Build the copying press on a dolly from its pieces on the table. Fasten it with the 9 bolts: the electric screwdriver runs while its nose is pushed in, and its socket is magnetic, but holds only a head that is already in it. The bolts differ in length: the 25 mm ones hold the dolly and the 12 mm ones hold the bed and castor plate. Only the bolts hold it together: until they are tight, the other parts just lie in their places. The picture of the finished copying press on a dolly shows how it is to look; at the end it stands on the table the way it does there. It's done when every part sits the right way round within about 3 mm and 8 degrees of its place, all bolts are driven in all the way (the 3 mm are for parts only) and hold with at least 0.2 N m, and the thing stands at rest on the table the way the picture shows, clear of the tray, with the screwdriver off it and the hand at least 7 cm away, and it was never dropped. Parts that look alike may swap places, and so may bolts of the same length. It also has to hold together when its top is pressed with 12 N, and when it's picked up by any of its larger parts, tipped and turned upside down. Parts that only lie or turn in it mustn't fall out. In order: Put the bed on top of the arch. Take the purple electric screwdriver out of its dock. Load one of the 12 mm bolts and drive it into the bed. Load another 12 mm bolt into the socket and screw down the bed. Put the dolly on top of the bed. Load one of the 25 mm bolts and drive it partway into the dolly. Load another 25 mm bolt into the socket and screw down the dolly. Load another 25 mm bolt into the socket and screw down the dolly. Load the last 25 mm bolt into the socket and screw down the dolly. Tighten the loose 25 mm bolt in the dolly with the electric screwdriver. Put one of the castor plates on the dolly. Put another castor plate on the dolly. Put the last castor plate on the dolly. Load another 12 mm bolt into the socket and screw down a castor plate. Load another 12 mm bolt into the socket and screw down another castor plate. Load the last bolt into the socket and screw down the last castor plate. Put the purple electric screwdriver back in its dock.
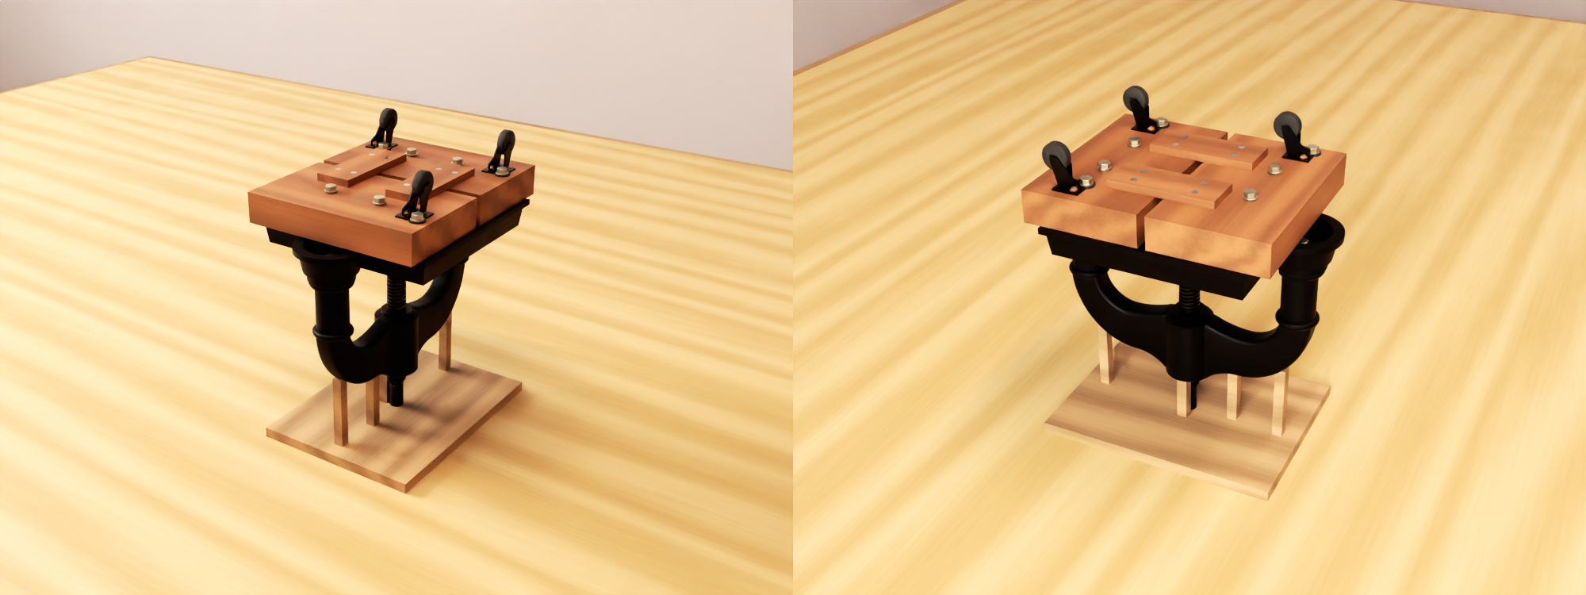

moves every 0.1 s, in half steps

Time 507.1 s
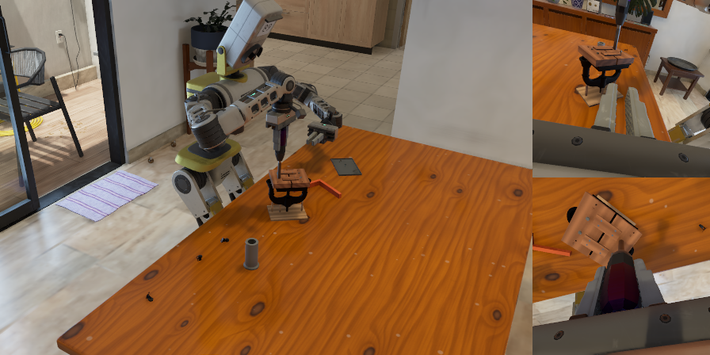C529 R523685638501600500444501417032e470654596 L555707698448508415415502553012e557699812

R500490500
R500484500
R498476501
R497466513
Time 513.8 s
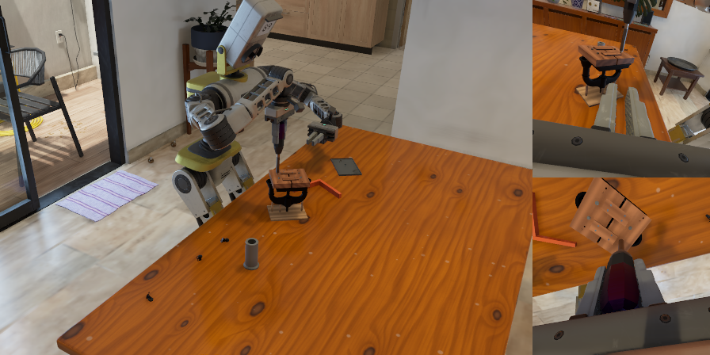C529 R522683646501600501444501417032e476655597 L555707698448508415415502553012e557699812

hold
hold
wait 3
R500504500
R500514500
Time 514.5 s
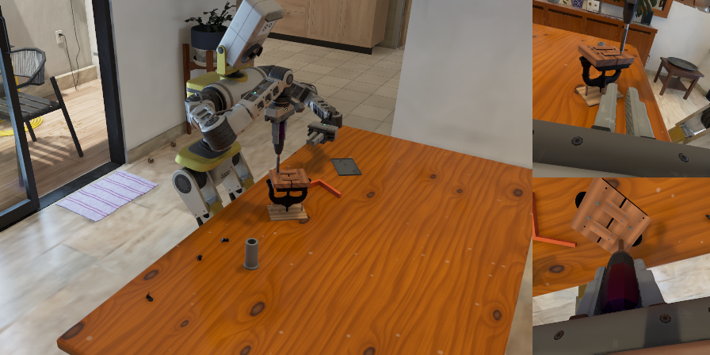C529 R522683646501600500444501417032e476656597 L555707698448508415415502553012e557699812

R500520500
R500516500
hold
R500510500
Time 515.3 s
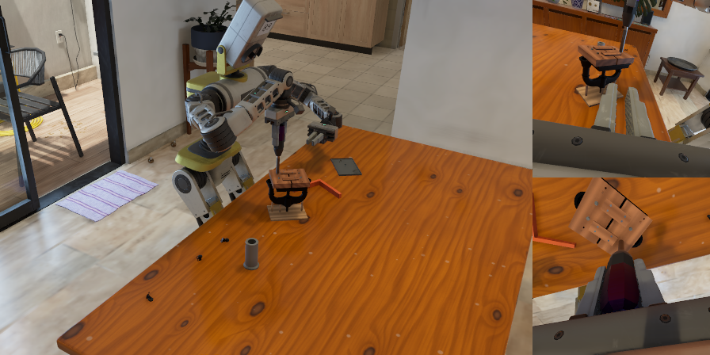C529 R522685646501600500445501417032e476657597 L555707698448508415415502553012e557699812

R500510500
hold
hold
R500510500
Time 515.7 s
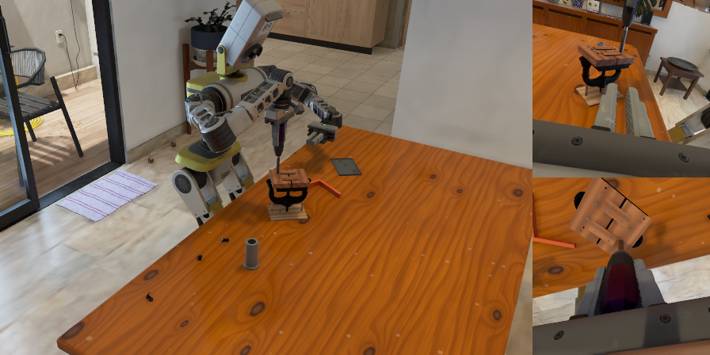C529 R522685646501600500445501417032e476657597 L555707698448508415415502553012e557699812

hold
hold
hold
hold
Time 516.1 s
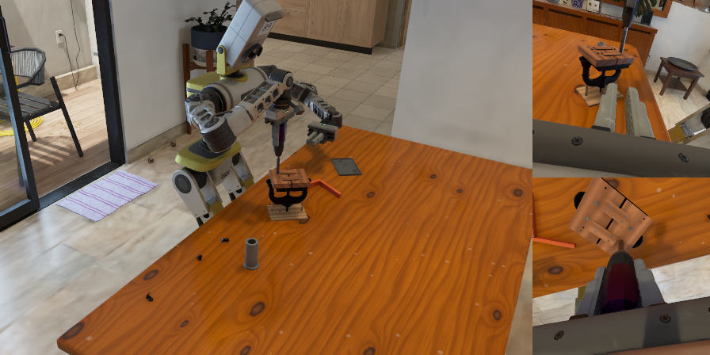C529 R522685646501600500445501417032e476657597 L555707698448508415415502553012e557699812

R500510500
hold
hold
hold
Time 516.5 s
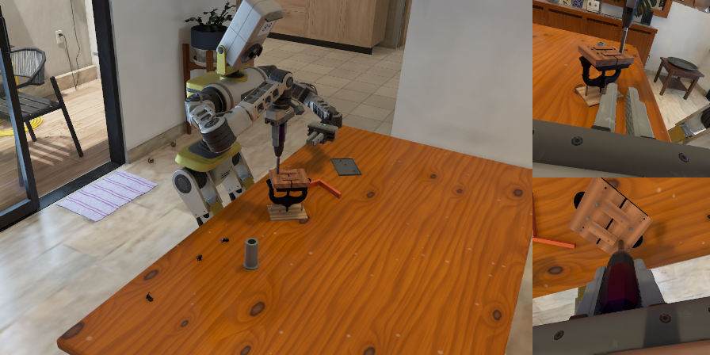C529 R522685646501600500445501417032e476657597 L555707698448508415415502553012e557699812

R500510500
hold
R500510500
hold
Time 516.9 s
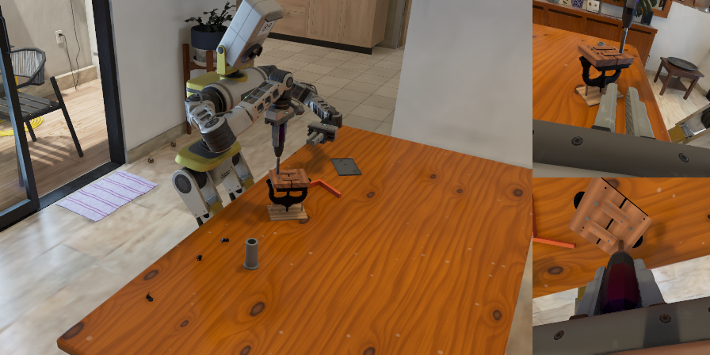C529 R522685646501600500445501417032e476657597 L555707698448508415415502553012e557699812

R500510500
hold
R500510500
hold
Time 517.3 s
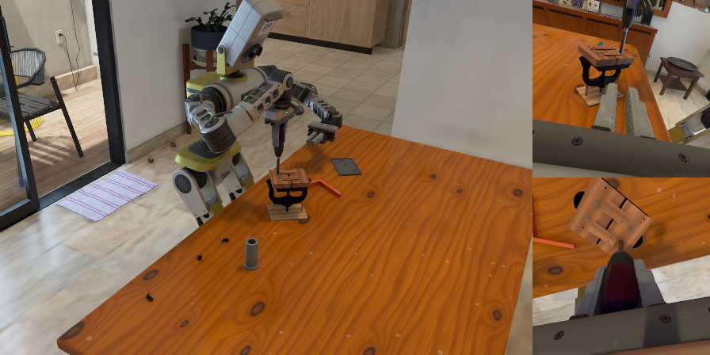C529 R522685646501600500445501417032e476657597 L555707698448508415415502553012e557699812

R500512500
hold
hold
hold
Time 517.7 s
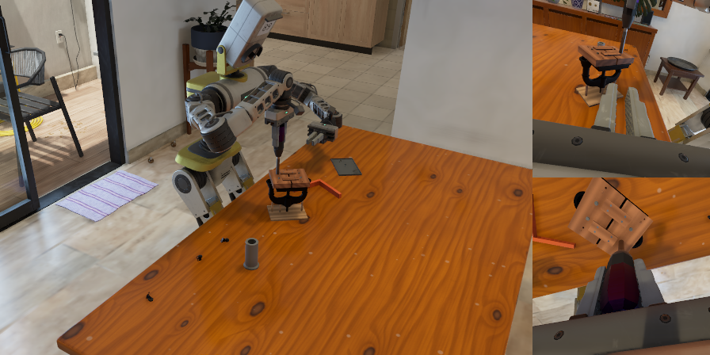C529 R522685646501600500445501417032e476657597 L555707698448508415415502553012e557699812

hold
hold
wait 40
R500510500 L496500498502502499500
R500506500 L486496496506508498500
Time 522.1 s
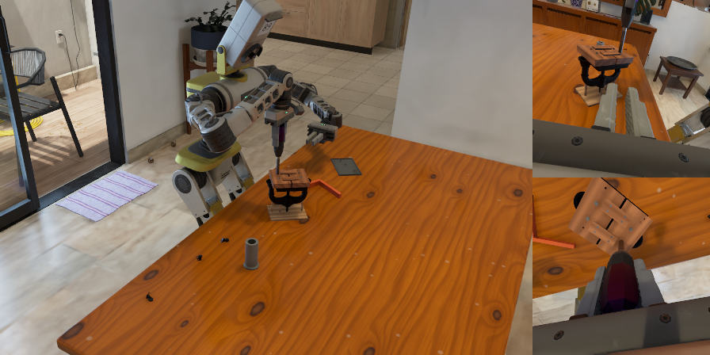C529 R522685646501600500445501417032e476657597 L554707698447509416416502554012e557699812

R500502500 L474492493512518495500
R500496500e494486499 L457492492522528492500
R500490500 L448494496534536488500
R500486500e493478501 L450500505546538477500
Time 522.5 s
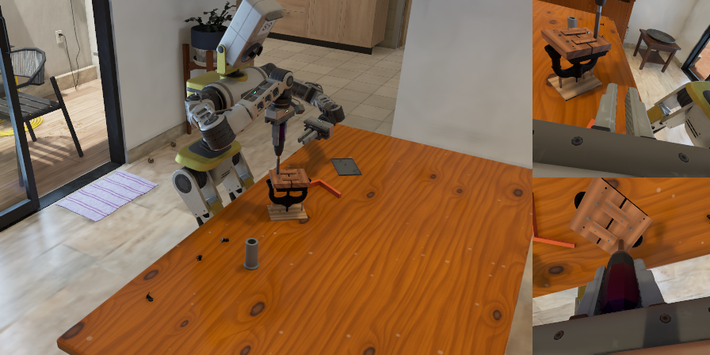C529 R522684646501600500445501417032e476655597 L544706697431529434430495571012e565697805

R499478498e491472502 L462508513553534467500
R497468497e487466503 L483514524557524459500
R496468493e484466503 L507518531559514452500
R494474487 L532520536556502449500
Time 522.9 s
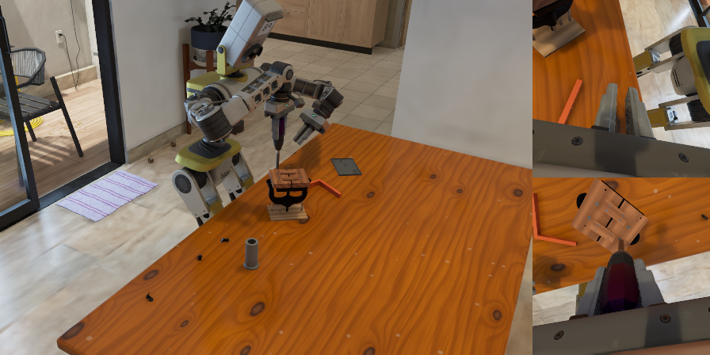C529 R522678645501600500445501417032e473649597 L542709702440572466438484577012e577690792

R494484487e482484500 L552514538552492444500
R495492494 L567504541548482442500
R499496498 L573492541541478443500
L571486540533476449500
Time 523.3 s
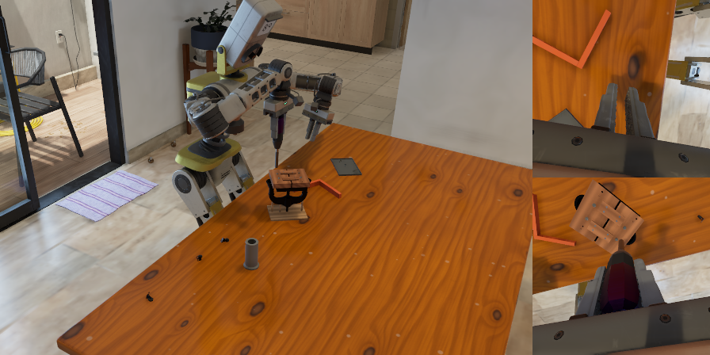C529 R521677643501600500445501417032e471647597 L557709711480597489422490562012e583679784

L561484533525478458500e511450488
L543486524517484470500e507450496
L526490515510490481500e504462499
Re500496500 L511494507
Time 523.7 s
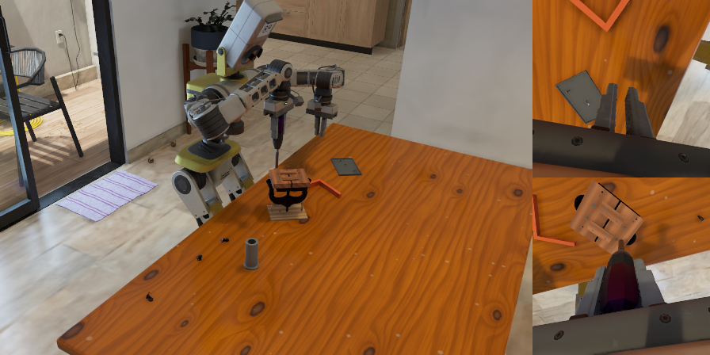C529 R521677643501600500445501417032e471647598 L565707715500600500415500553012e584670783

L503498500502498499500
hold
L499504498500500500500
L500500500
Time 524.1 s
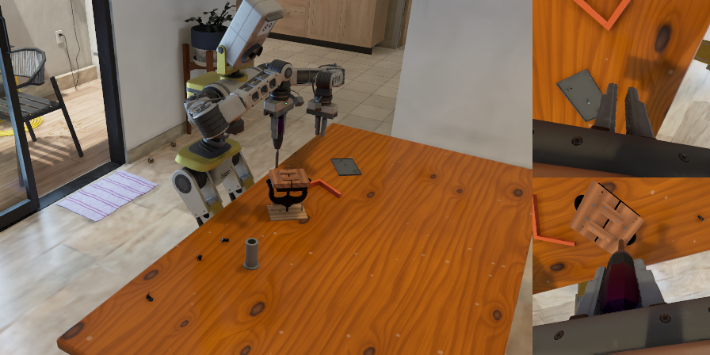C529 R521677643501600500445501417032e471647597 L566707715500600500415500552012e584668783

B500500501
R501498502 L500500503 B499500505
R507498505500498500500 L499500508500498500500 B499500511
R512498508500496500500 L499500514500496500500 B498500518
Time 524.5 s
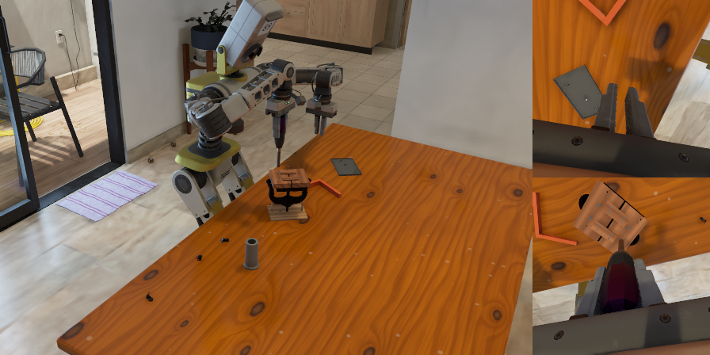C529 R523677645501600501447501415032e473646598 L565707719500600500413500549012e583668786

R516498510500494500500 L502500519500494500500 B497500526
R516498513500494500500 L501500520500494500500 B496500533
R514498514500494500500 L499500521500494500500 B495500540
R516498513500494500500 L499500521500494500500 B494500546
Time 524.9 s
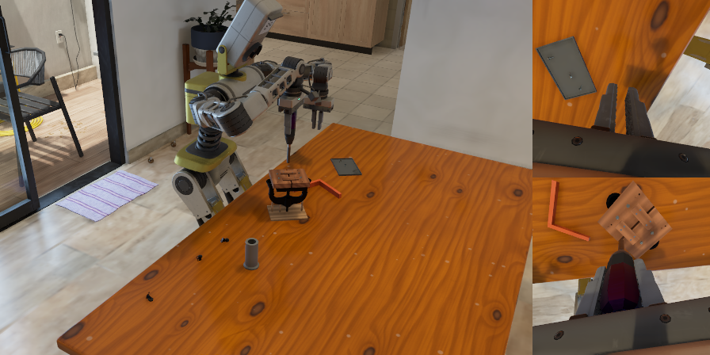C529 R533677655501600501461501408032e488646601 L563707734500600500407500536012e573668801

R514498514500494500500 L498500520500494500500 B494500552
R513498513500494500500 L495500519500494500500 B494499557
R512498511499494498500 L496500517500494500500 B493499562
R509498511499494498500 L494500515500496500500 B492499567
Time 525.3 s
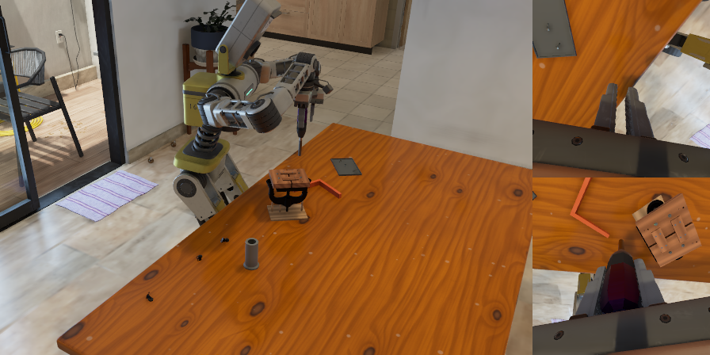C529 R544677670501600500482501402032e509645609 L556707754500600500401500514012e553668822

R507498515 L494500515500496500500 B491500571
R507498515500496500500 L494500515500496500500 B491500575
R507498512 L495500512500496500500 B491499578
R505498509500496500500 L495500509500496500500 B491499581
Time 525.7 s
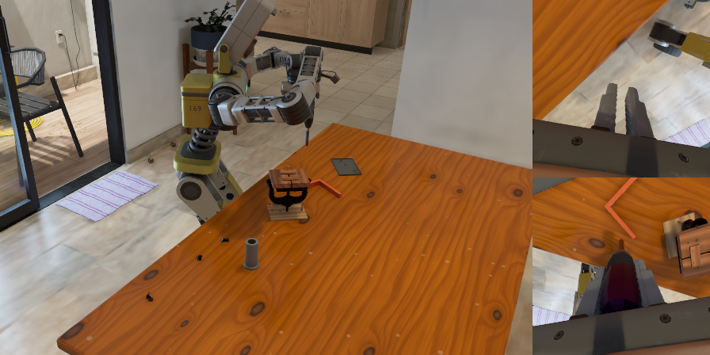C529 R551677692501600500508500400032e532645624 L541707777500600500401500488012e521668841

R502498506 L495500507 B490499582
R501498507500498500500 L495500507500498500500 B490499584
R499498506 L497500505 B490499584
R500498503 B490500584
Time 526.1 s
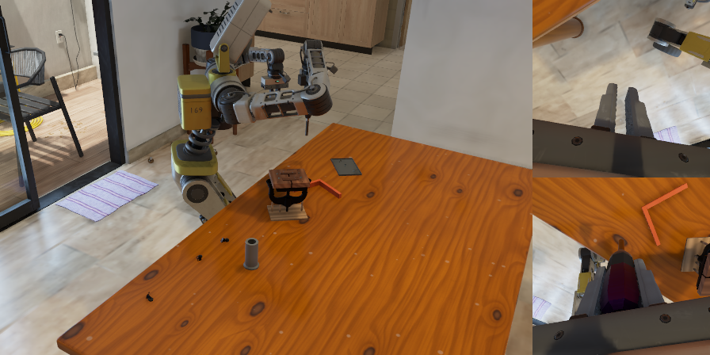C529 R552677716500600500534500406032e551645645 L520707795500600500407500463012e484668852

B490500584
B490499583
R500498497 L500500497 B491499580
R501498494 L503500495 B491499578
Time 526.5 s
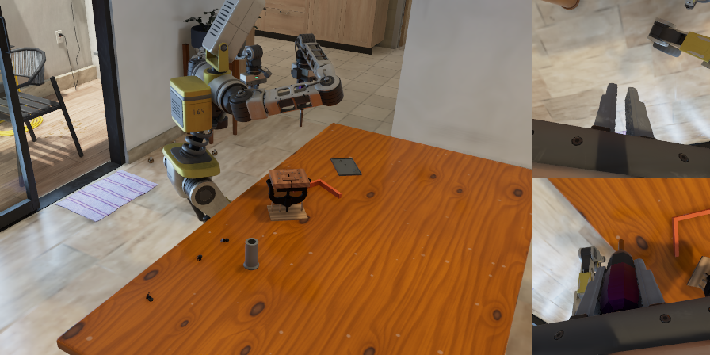C529 R547677737500600501556500417032e564645668 L497707805501600500419500441012e448668852

R502498493 L506500498 B491499575
R501498492500502500500 L506500498500502500500 B492499571
R501498489500504500500 L509500495500504500500 B492500567
R502498490501504502500 L512500495500504500500 B493500563
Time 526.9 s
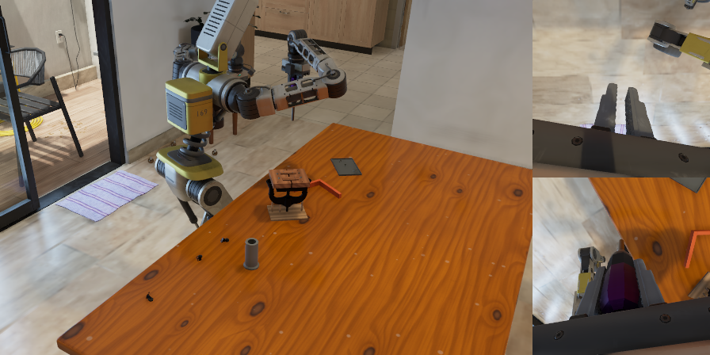C529 R540677752500600501571501429032e570645689 L478707810500600500432500427012e419668845

R503498487500504500500 L510500497500504500500 B493500558
R506498485500504500500 L513498497500504500500 B494500552
R507498484500504500500 L517500496501504502500 B495500545
R509498485500506500500 L517500496500506500500 B495500539
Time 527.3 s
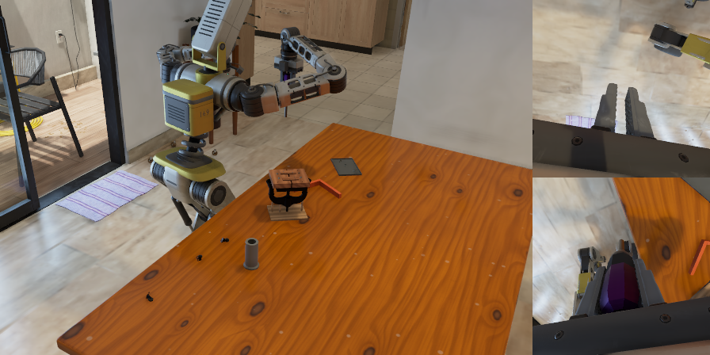C529 R534677760500600501579501438032e573646703 L465707810500600500441500419012e402668838

R510498484500506500500 L519500495500506500500 B496500533
R508498481500506500500 L517500496500506500500 B497500526
R509498482500506500500 L520500499500506500500 B498499519
R510498484500506500500 L522500498500506500500 B499499512
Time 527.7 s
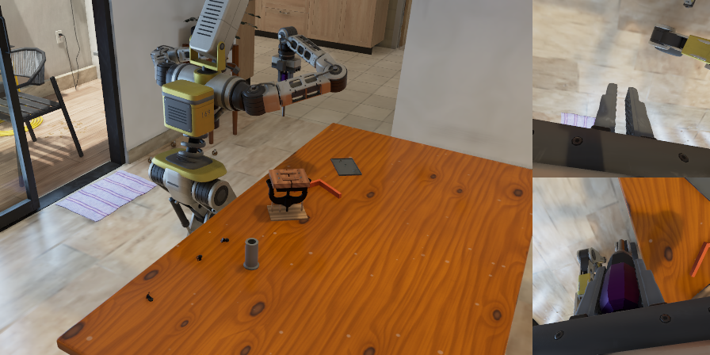C529 R532677761500600501580501440032e574646708 L462707810500600500443500418012e396668833

R510498481500506500500 L520500496500506500500 B499500505
R509498482500506500500 L519500498500506500500 B496501501
R504498486500506500500 L514500499500506500500 B490500499
R502498490 L509498498 B483500500
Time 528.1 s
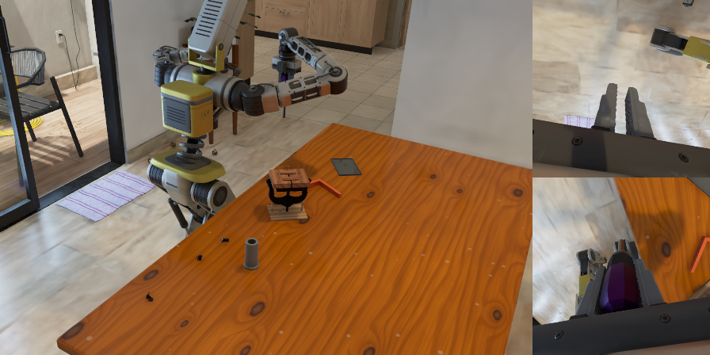C529 R532677756500600501578501437032e573647703 L464707807500600500440500420012e398669832

R502498493 L505498496 B476500500
B469500500
L499500498 B463500500
B457500501
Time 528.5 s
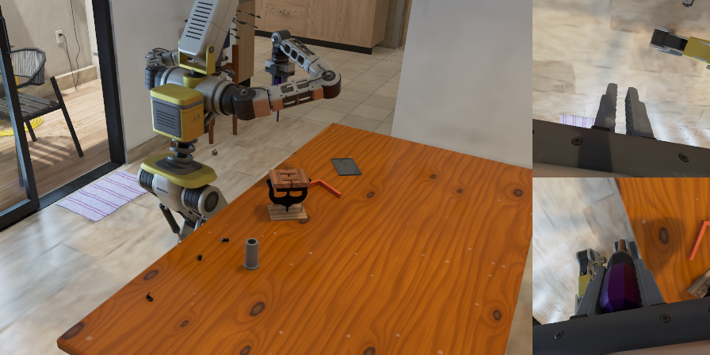C529 R524677745500600501578501437032e566647692 L456707795500600500440500420012e392669822

B451500501
B446500500
B442500500
B438500500
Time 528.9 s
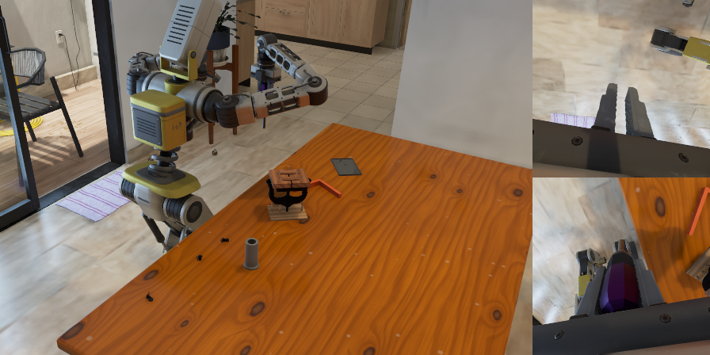C529 R509677725500600501578501437032e552647674 L441707776500600500440500420012e378669804

B435500500
B432500500
B429500501
B428500501
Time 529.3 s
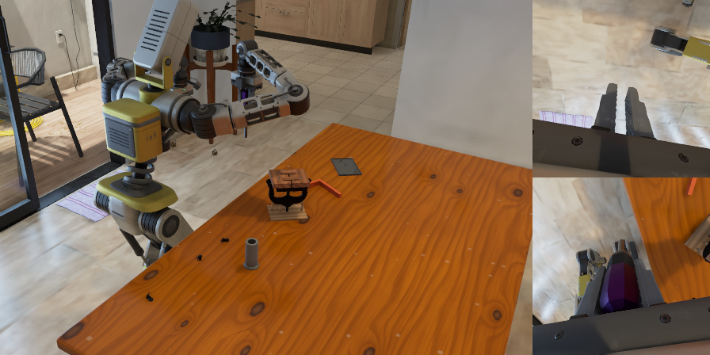C529 R491677701500600501578501437032e535647651 L423707752500600500440500420012e360669780

B428500500
B428500500
B428500501
B429500501
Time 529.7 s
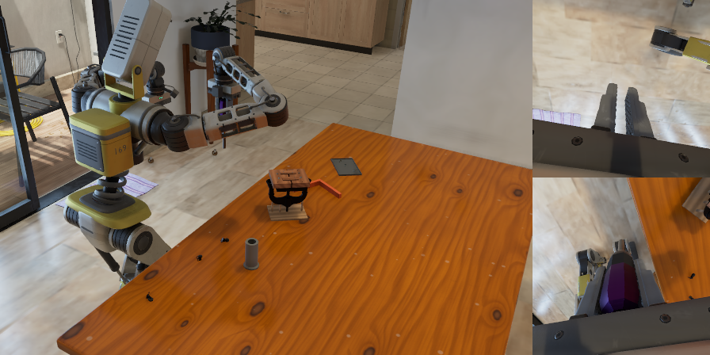C529 R473677676500600501578501438032e516647626 L405707727500600500441500420012e341669755

B431500500
B434500500
B438500500
B442500500
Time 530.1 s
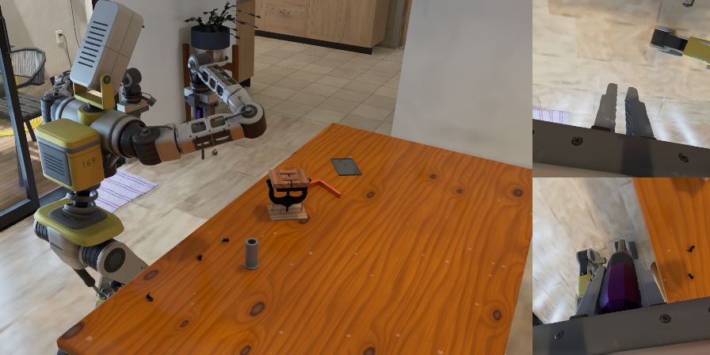C529 R456677653500600501578501438032e499647602 L388707704500600500441500420012e324669731

B446500500
B451500501
B456500501
B462500500
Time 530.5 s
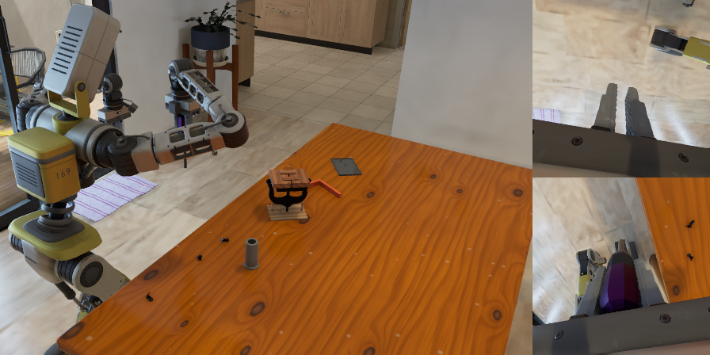C529 R444677637500600501578501438032e486647585 L376707687500600500441500419012e311669714

B469500500
B476500500
B483500500
B489500500
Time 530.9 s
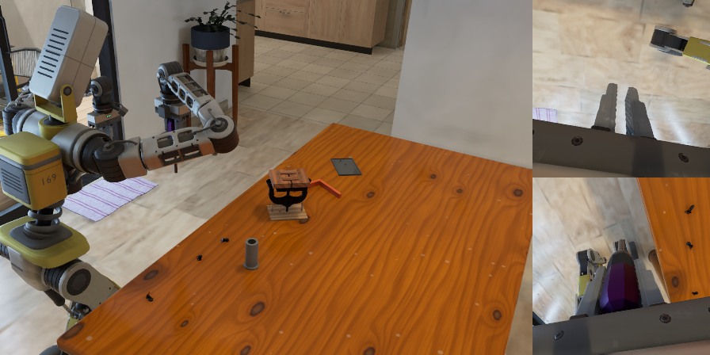C529 R438677629500600501578501438032e480647576 L370706680500600500441500419012e305669705

hold
R502498499 L503500500 B500500496
R503498495500502500500 L507500499500502500500 B501500489
R505498488500504500500 L514500499500504500500 B500500481
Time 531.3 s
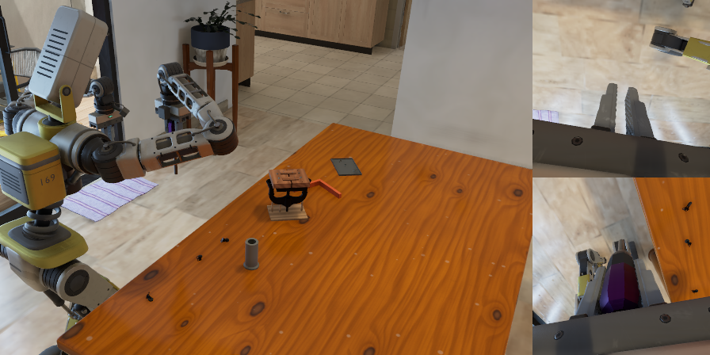C529 R439677626500600501576501435032e479647573 L373707679500600500438500421012e306669705

R506498482500506500500 L517500496500506500500 B500500475
R508498481500506500500 L519500495500506500500 B500500468
R509498482500506500500 L519500495500506500500 B501500461
R508498481500506500500 L521500493500506500500 B501500454
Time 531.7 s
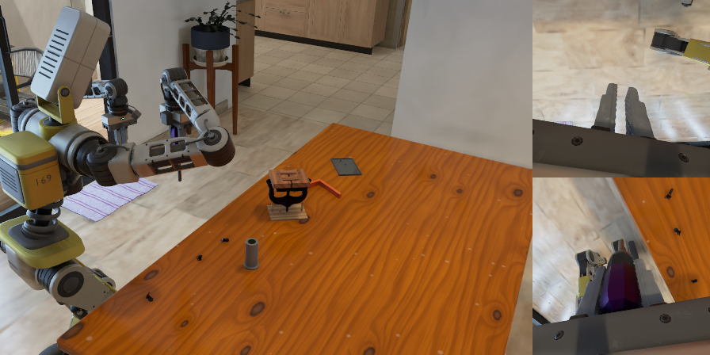C529 R444677614500600501566501425032e478648557 L386707675500600500427500431012e322669709

R506498479500506500500 L519500495500506500500 B501500449
R505498481500506500500 L518500493500506500500 B501500443
R502498483500506500500 L515500493500506500500 B501500438
R503498485500506500500 L514500491502506499500 B502499433
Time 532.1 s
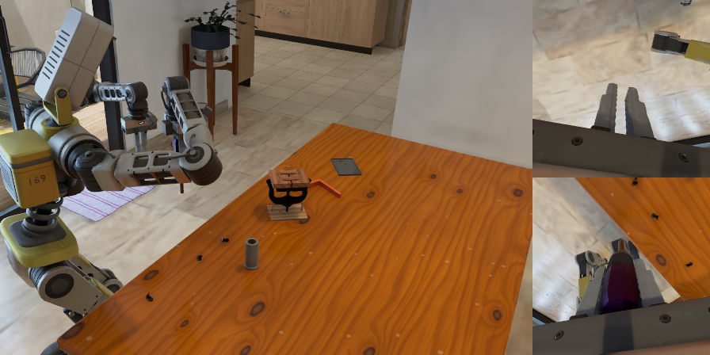C529 R448677594500600501547501412032e470649533 L405707667500600500414500449012e348669713

R501498486500504500500 L512500493502504499500 B502499429
R500498487500504500500 L512500493500504500500 B502500425
R498498488500504500500 L508500494500504500500 B502500422
R497496490500504500500 L505498493500504500500 B502500420
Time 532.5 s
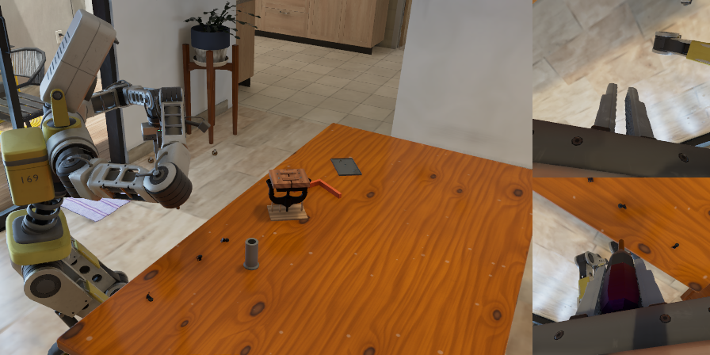C529 R447677571500600501523501403032e454649507 L424707652500600500404500473012e380669710

R498498491 L505498493 B502500418
R498498494500502500500 L505500493500502500500 B502500416
R498498494 B502500415
L502500496 B502500416
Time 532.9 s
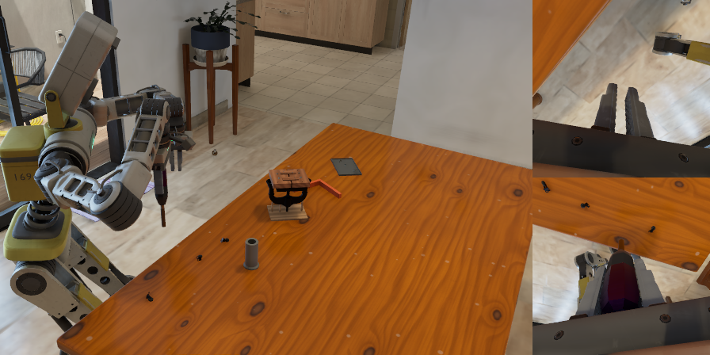C529 R440677547500600501496501400032e430650484 L440707632500600500400500499012e411669699

B502500417
L500500500 B502500417
L500500503 B502500419
R503498503 L498500504 B502499422
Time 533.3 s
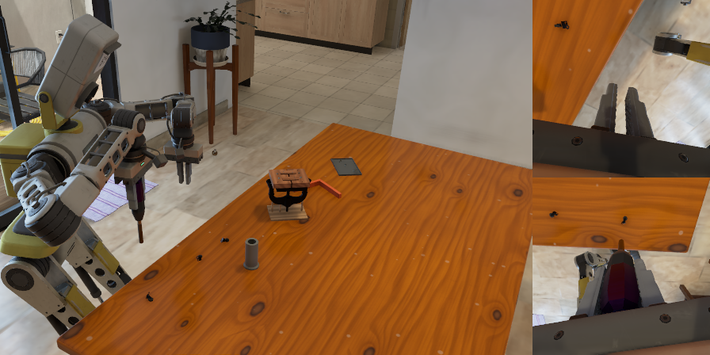C529 R428677528501600501472501404032e403650469 L449707611500600500403500524012e438669683

R504498505500498500500 L498500507 B501499425
R505498506 L498500507500498500500 B501500428
R506498508500498500500 L498500510500496500500 B502500432
R509498511500496500500 L499500514500496500500 B502500437
